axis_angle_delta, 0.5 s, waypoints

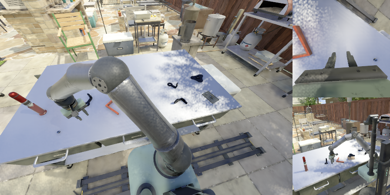R 382 454 89, -1 -1 -100, -58 82 0, 34. Base. Head -13 52. Camera 6 132 650, 60 -14 -78, -23 -97 0

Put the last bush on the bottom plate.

position: -3.0 18.1 -2.5; rotation: 0.94 -0.29 0.18 0.4
